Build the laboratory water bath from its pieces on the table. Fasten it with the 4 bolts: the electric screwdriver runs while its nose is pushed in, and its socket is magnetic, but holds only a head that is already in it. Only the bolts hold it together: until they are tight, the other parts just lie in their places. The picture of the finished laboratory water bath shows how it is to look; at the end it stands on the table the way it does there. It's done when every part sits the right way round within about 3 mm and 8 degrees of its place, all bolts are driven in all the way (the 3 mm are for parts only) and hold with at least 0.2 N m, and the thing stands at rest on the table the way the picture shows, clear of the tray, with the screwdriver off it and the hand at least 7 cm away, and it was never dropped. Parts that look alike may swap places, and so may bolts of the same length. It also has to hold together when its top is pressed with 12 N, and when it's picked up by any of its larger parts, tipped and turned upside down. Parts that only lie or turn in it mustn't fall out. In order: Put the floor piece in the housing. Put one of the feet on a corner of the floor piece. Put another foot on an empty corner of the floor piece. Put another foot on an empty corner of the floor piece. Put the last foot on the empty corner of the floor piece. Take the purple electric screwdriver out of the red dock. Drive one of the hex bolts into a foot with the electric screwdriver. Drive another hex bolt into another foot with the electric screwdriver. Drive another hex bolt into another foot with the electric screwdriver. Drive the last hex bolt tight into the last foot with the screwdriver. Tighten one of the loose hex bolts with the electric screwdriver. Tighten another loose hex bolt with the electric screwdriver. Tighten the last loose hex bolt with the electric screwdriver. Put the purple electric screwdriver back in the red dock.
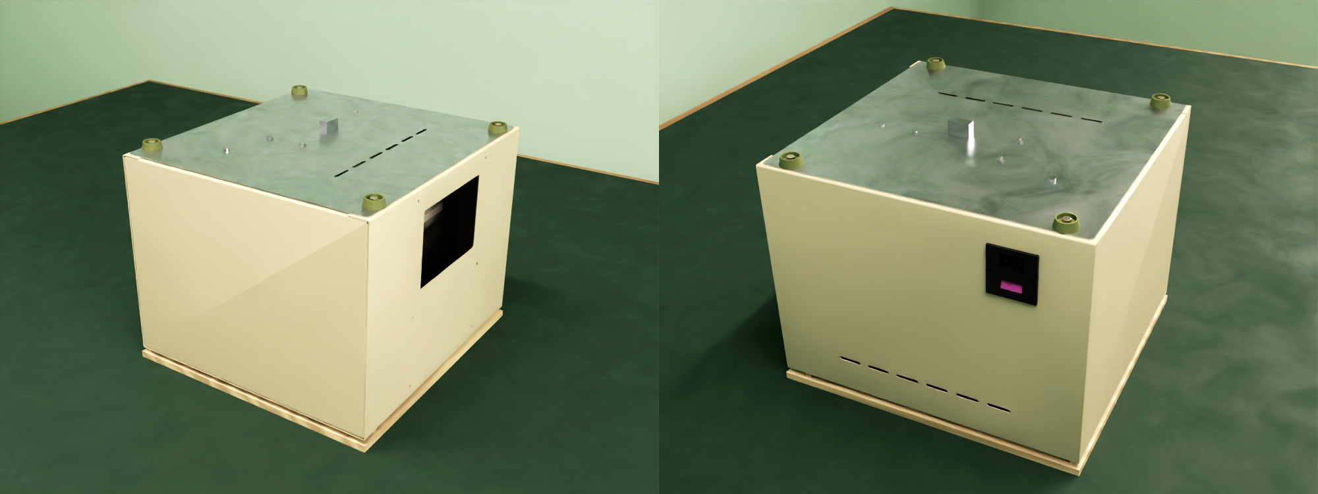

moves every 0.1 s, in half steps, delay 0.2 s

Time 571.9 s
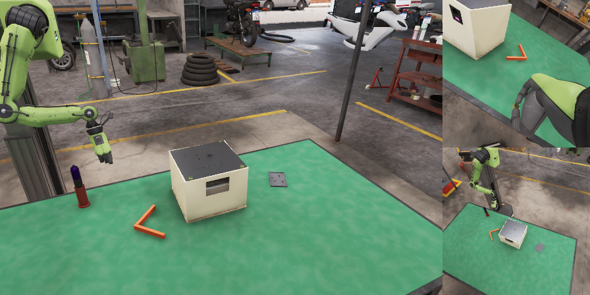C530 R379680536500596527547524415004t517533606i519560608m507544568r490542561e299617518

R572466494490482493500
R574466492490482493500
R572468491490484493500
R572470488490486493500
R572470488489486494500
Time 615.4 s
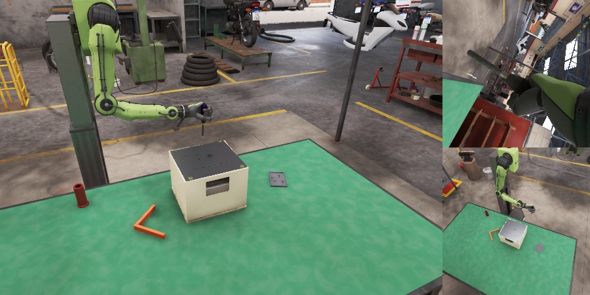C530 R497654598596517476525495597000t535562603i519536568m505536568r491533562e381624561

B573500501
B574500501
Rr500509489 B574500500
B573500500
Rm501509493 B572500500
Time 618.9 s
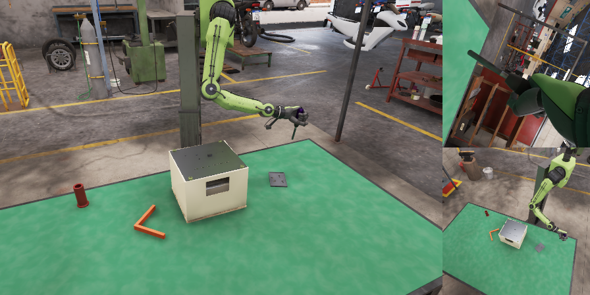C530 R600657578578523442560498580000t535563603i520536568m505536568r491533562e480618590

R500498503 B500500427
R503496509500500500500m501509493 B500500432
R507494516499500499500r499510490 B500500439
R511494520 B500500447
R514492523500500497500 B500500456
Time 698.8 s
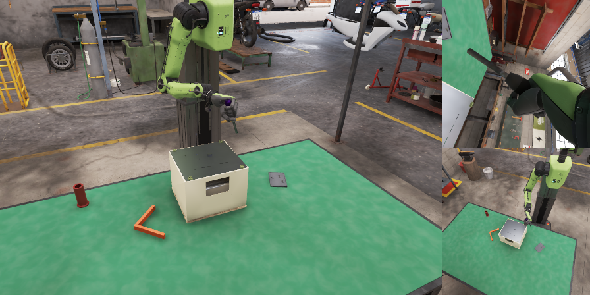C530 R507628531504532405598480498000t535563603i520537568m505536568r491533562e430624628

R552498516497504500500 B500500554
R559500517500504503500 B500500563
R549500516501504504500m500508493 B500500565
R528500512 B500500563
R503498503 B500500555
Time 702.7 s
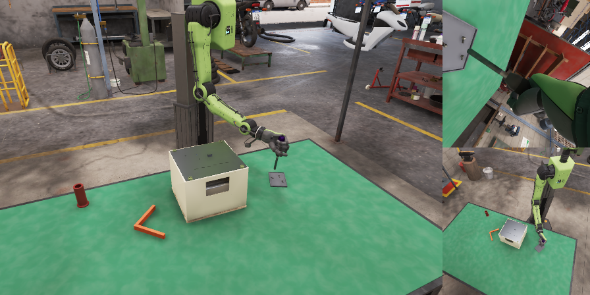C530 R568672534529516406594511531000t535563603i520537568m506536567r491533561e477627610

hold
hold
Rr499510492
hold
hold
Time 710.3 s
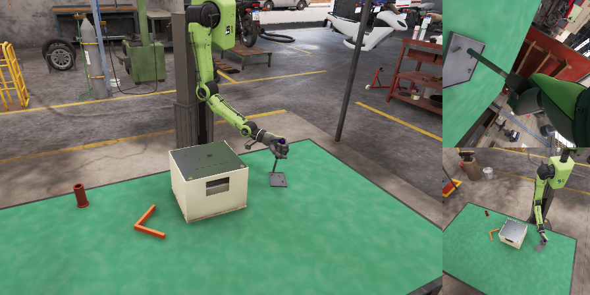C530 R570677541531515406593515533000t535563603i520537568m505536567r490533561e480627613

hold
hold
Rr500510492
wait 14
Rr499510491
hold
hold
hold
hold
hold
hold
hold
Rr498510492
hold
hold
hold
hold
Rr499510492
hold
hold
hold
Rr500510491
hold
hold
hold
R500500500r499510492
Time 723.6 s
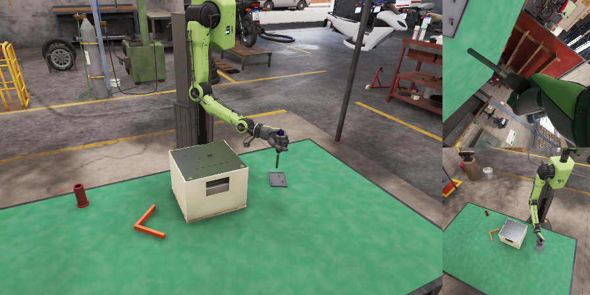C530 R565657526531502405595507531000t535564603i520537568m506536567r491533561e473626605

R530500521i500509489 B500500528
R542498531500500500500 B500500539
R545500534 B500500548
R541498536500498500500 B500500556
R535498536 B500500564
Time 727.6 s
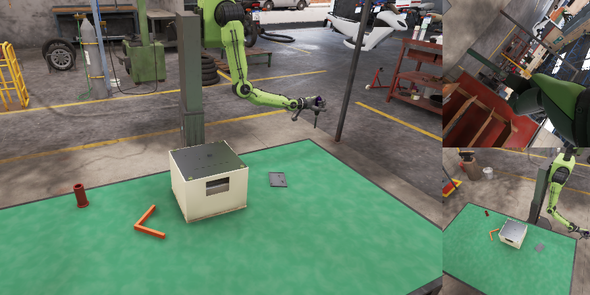C530 R645657637592501460539506592000t535564603i520537567m505536567r491534561e524626621

R468524453476498507500
R461530443469498508500i502509489
R458532440467498507500
R458532440466496508500m500509494
R458532440467496510500i501509489
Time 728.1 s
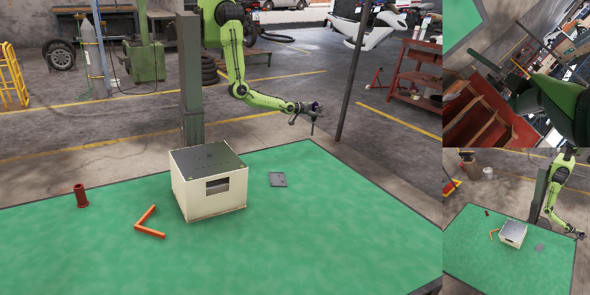C530 R636664625592497462537529588000t535564603i520537567m505536567r491533561e518625612

R458530443469496511500
R457530442467496512500
R457528442467494512500
R457528442469494511500
R454528442467494512500
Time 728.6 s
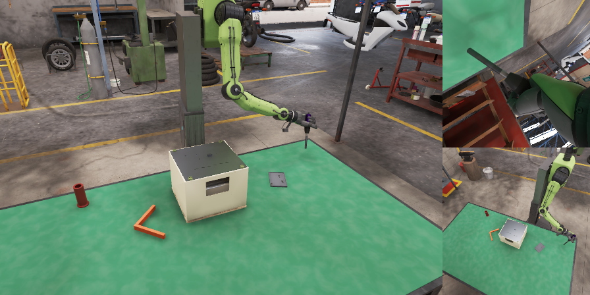C530 R626671611594495466531556577000t535564603i520537567m505536567r491533561e511623603

R454528442469494514500m500509494
R454526442470494515500
R451526439469494517500
R450528437470494515500i500509489
R447532437472494517500
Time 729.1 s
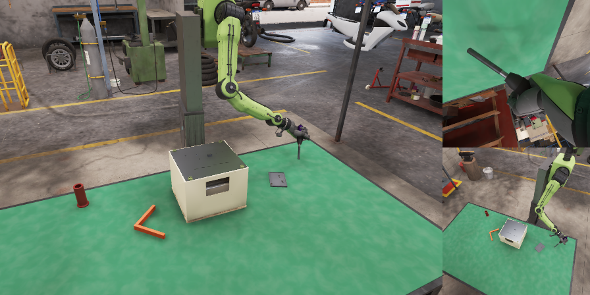C530 R612680593597498474516581556000t535564603i520537567m505536567r491533561e503616590

R443534436472496520500
R440536439474498522500
R437540442479500521500
R438542449484502521500
R444540460490506518500
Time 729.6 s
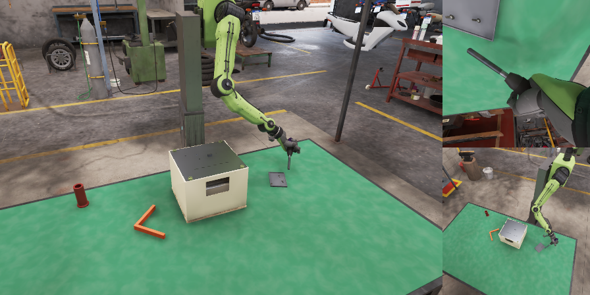C530 R596690576597509477499594534000t535564603i520537567m505536567r491534561e498611583

R452534474496508516500
R463528486500508511500
R473518493501506507500m501509494
R486508497
hold
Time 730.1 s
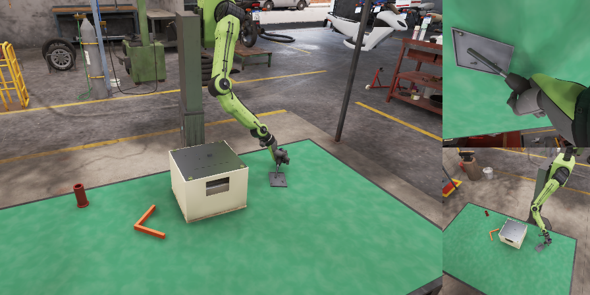C530 R585699569594518471491595530000t535564603i520537567m505536567r491534561e496611584

R497498503500500503500i501509490
hold
Rm499509494r498510492
R499498501
hold
hold
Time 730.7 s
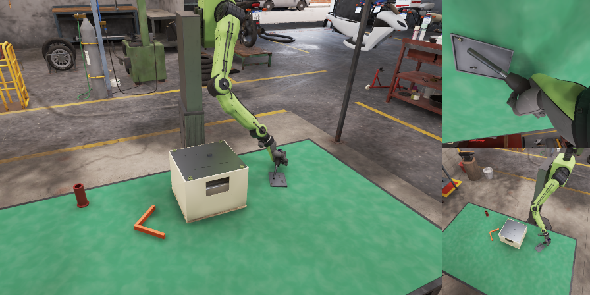C530 R584700568594519471490595530000t535564603i520537568m505536567r490534561e496611584

Rr499510492
hold
hold
hold
Ri501509489r500510492
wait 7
R496502499499500501500
R496510493
R497516491
R496514496500500500500
R493508499
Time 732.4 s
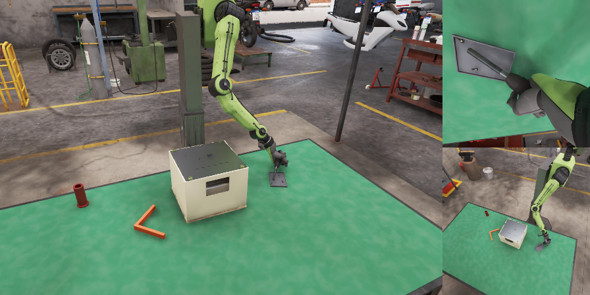C530 R584702567594519470490595530000t535564603i520537568m505536567r491534561e497612585

R494506500
R496504501
R496502501
R496500499
hold
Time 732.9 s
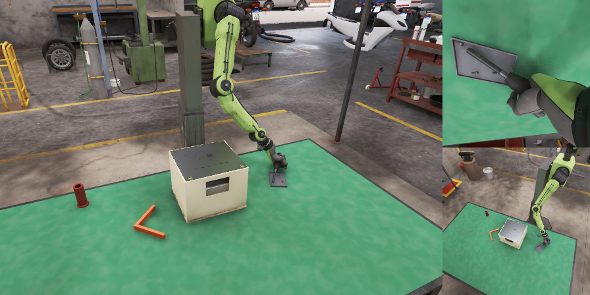C530 R583704566594518470490595529000t535564603i520537567m505536567r491534561e498614587

Rm501509494r499509492
hold
hold
hold
hold
Rm500509494
hold
Rr499509491
Rm499509494
hold
hold
hold
Ri501509490
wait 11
Rm501509494
hold
Rr500510492
hold
hold
hold
Rm499509494
hold
hold
hold
hold
hold
R496500501r499509492
R492500500
R489500497504498499500
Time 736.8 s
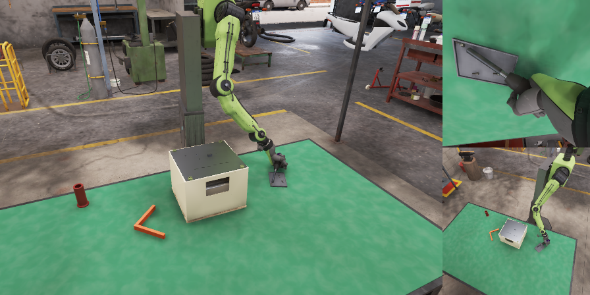C530 R583704566594519470490595529000t535564603i520537567m505536567r491534561e498613586

R492500494
R494500494
R496500496r499509491
R496500496
R496500496i501510491
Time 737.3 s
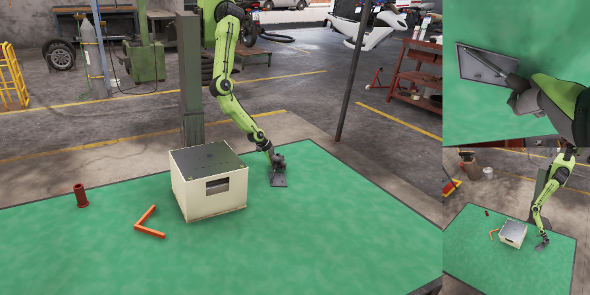C530 R582704565594518471490595529000t535564603i520537567m505536567r491534562e498613586

R497500497504500499500m501509495
R497500497
R497500497
R496500496
R496502493
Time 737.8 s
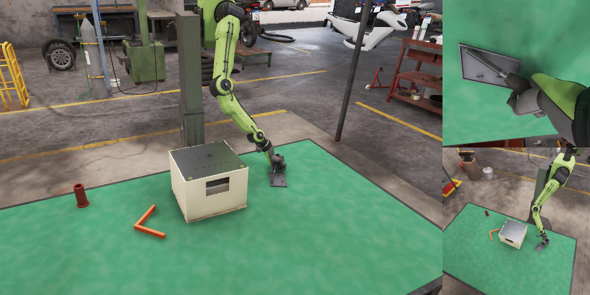C530 R581704564594518471491595529000t535564603i520537568m506536567r490534561e498613586

R494502491
R493500490503500500500
R493500490
R492500491m500508494
R492500491r500509491
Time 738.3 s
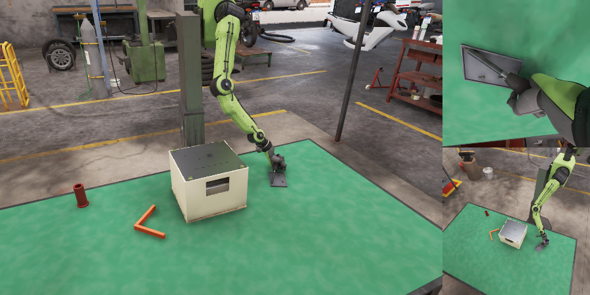C530 R581704563594518470491595529000t535564603i520538568m506537568r490534561e498613585

R490500493503498497500i502509490
hold
Rm499508494
hold
Ri501509490
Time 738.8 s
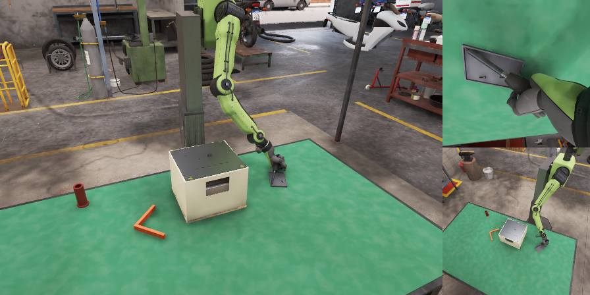C530 R581704562594518470491595529000t535564603i520537568m506536567r491534561e499613585

hold
hold
R494500500
R494498506503498500500
R494496508m500509494
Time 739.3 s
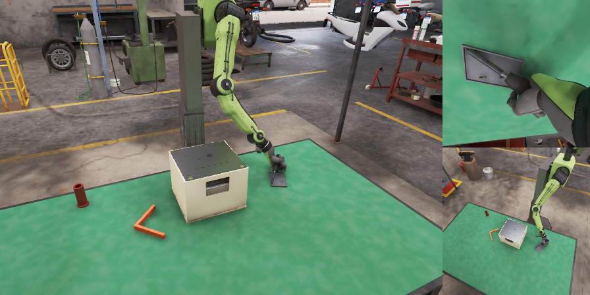C530 R581704562594518470491595529000t535564603i520537568m505536567r491534561e499613585

R497498508503498500500
R499498510
R500494511m501509494
R503492511
R507488510
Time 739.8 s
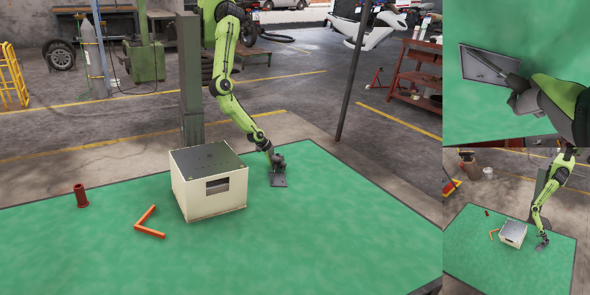C530 R581703565594518471491595529000t535564603i520538568m505536567r491533561e497612585

R514484509i500509490
R518484507
R513488504
Ri501509489m499508494
hold
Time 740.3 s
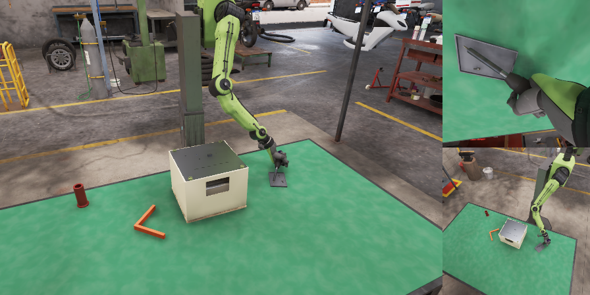C530 R585701566594518471491595530000t535564603i520538568m506536567r491533561e497612584

R497498503
Rr499510492
hold
hold
hold
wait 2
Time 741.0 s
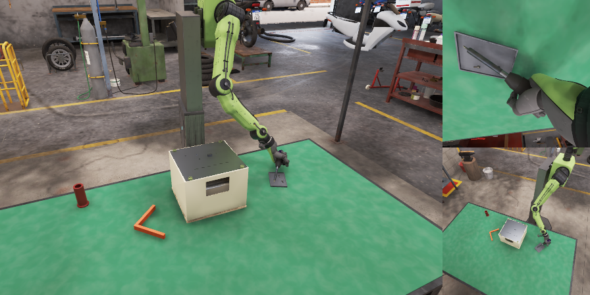C530 R585700567594518471491595530000t535564603i520538568m505536567r491533561e497612584

hold
hold
hold
Rr498510492
hold
hold
hold
Rm500509495
hold
Rr500510491
hold
hold
hold
Rm500508494
hold
hold
hold
hold
hold
hold
hold
hold
Ri500508488
Rr499510492
hold
hold
hold
hold
hold
Ri501509489
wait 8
R504492504500498500500
R524476510500494494500
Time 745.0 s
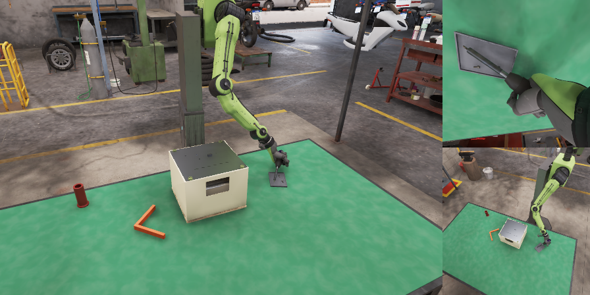C530 R585700567594518471491595530000t535564603i520537567m506536567r491533561e497612584

R545456520502488487500
R558442530503484483500
R563436536504484479500
R565432540507486479500
R563432542507486479500
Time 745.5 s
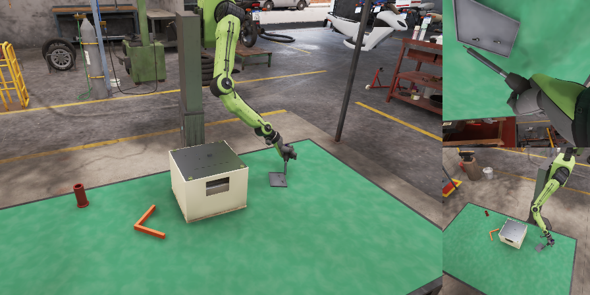C530 R598688573598505481501595531000t535564603i520537567m506536567r491533561e500610581

R563432542509488477500
R560434541510488479500
R559432546510490479500
R558432547513490479500
R558428547514492477500
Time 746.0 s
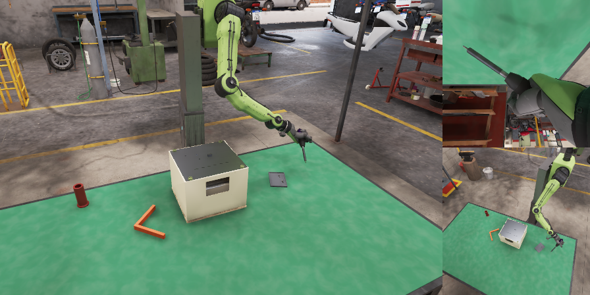C530 R613671583599487491515591539000t535564603i520537567m506536567r491533561e504610580

R555428547513492479500
R555426547513492479500
R552428544516494479500
R552426544517494480500
R549424544517494480500
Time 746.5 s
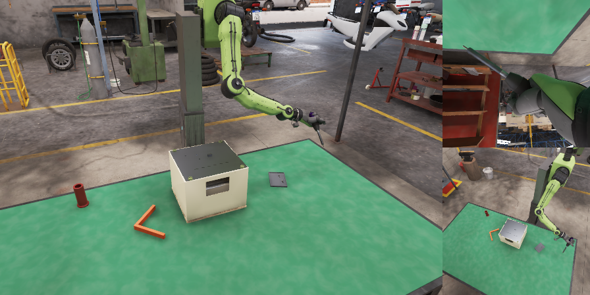C530 R631649597594466494532578554000t535564603i520537567m506536567r491533561e513612584

R548420546517494478500
R546420544519494479500
R545420543517496480500
R542422540517496480500
R535428536517496483500
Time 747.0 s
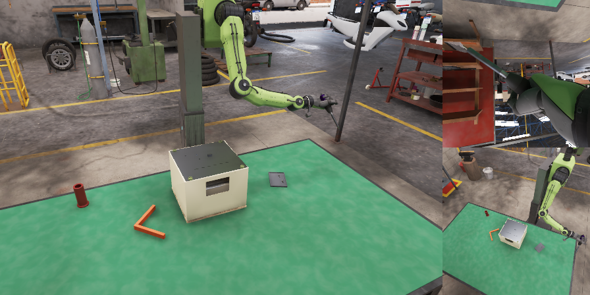C530 R644628609585449491543560567000t535564603i520537567m506536567r491533561e522615590

R524446527513496487500
R510470513506498494500
hold
R497498500
hold
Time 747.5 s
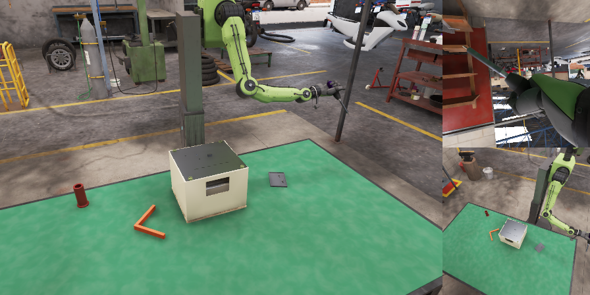C530 R650616615580442488547549573000t535564603i520537567m506536567r491533561e528616594

hold
B500500498
R499500496 B500500494
R499500484 B500500487
R500502475499500501500 B500500479
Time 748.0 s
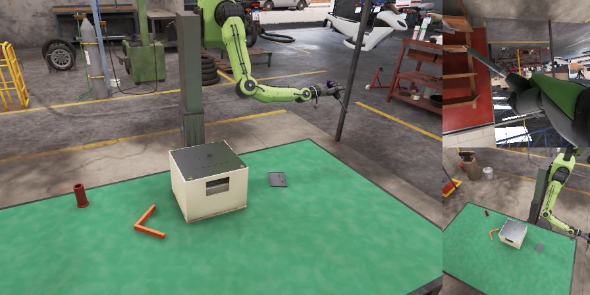C530 R649616613580442487547549573000t535564603i520537567m506536567r491533561e527616593

R500502469497500503500 B500500472
R499504467497500503500r498510492 B500500466
R499504470 B500500461
R497504472499500501500 B500500454
R497502472497500503500r499510492 B500500449
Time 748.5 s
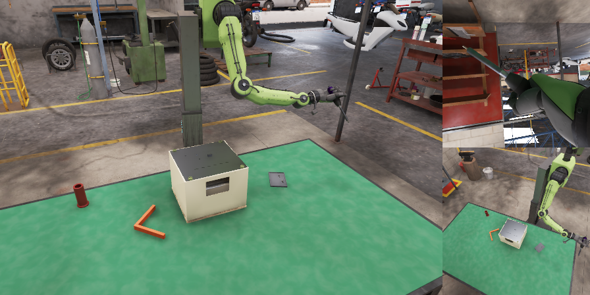C530 R641618587579443480554551567000t535564603i520537567m505536567r490533561e518613584

R496504470 B500500443
R495504472500500503500 B500500439
R495504474 B500500433
R493504476499500501500r500510492 B500500429
R493502479499502501500i502509490 B500500427
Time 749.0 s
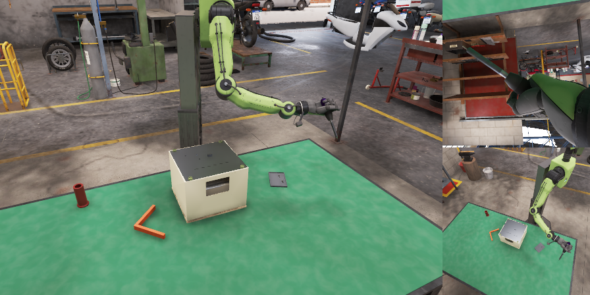C530 R620619550575444465565553555000t535564603i520537567m505536567r490534561e503610575

R493502484 B500500424
R493502487 B500500421
R490502487 B500500419
R492500489 B500500417
R493500493i500509489 B500500416
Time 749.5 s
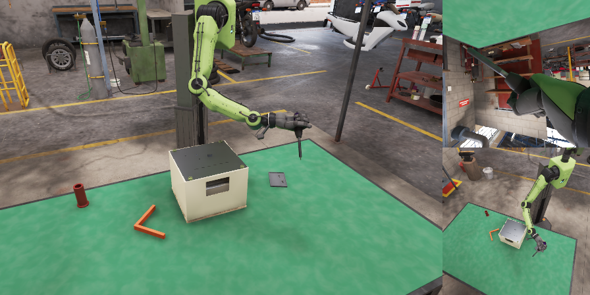C530 R577620511562444445578554533000t535564603i521538568m506536567r491534561e475609571

R494500494500502503500 B500500415
B500500416
R500498503500500500500 B500500417
R503498506r499510492 B500500419
R506498506 B500500421
